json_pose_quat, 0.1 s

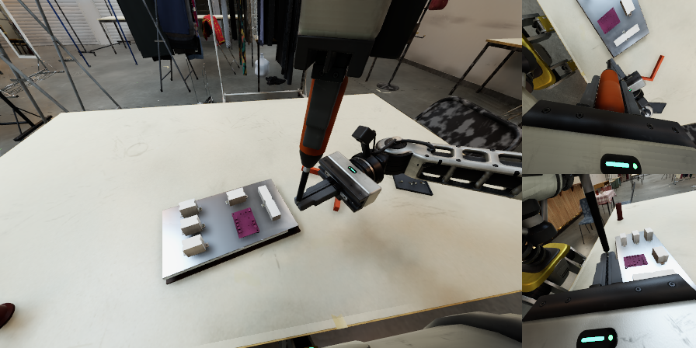R 296 -118 147, -26 94 -21, 96 26 0, 2. L 292 -107 309, 1 0 -100, 82 -57 1, 34. Base. Head -8 46. Camera 120 -12 421, 69 -10 -72, -15 -99 0
{"right": {"position": [0.296, -0.118, 0.147], "rotation": [0.500, -0.471, -0.619, -0.382], "gripper": 0.002}, "left": {"position": [0.292, -0.107, 0.309], "rotation": [0.003, 0.885, 0.465, 0.002], "gripper": 0.034}, "base": [0.000, 0.000, 0.000], "head": [-0.146, 0.804]}

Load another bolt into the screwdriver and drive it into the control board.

{"right": {"position": [0.296, -0.116, 0.149], "rotation": [0.500, -0.470, -0.618, -0.383], "gripper": 0.000}, "left": {"position": [0.292, -0.107, 0.310], "rotation": [0.002, 0.885, 0.465, 0.002], "gripper": 0.000}}
